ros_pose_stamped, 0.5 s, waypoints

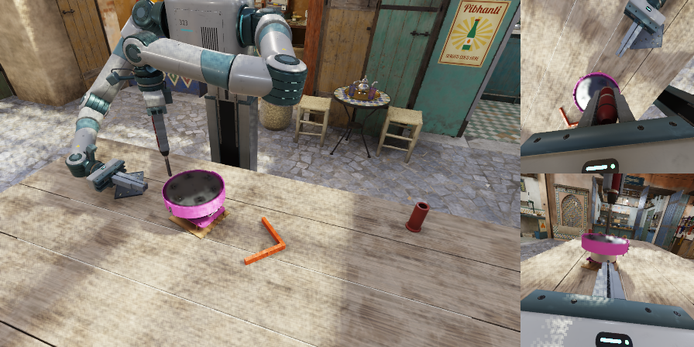R 539 -36 84, 0 100 -10, 100 0 -1, 3. L 528 77 268, -1 0 -100, -76 -66 1, 30. Base. Camera 1125 577 698, -76 -26 -59, -33 94 2
right_pose: {position: {x: 0.5392, y: -0.0359, z: 0.0844}, orientation: {x: -0.526, y: -0.523, z: -0.471, w: 0.478}}
right_gripper: {position: 0.0028}
left_pose: {position: {x: 0.5276, y: 0.0768, z: 0.2681}, orientation: {x: 0.910, y: -0.415, z: -0.006, w: 0.004}}
left_gripper: {position: 0.0302}
base: {forward: 0.0000, left: 0.0000, turn_left: 0.000}

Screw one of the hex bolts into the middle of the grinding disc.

right_pose: {position: {x: 0.5398, y: -0.0363, z: 0.0847}, orientation: {x: -0.526, y: -0.523, z: -0.471, w: 0.478}}
right_gripper: {position: 0.0061}
left_pose: {position: {x: 0.5293, y: -0.0013, z: 0.2696}, orientation: {x: 0.996, y: -0.091, z: -0.003, w: 0.005}}
left_gripper: {position: 0.0196}
base: {forward: 0.0000, left: -0.0002, turn_left: 0.000}
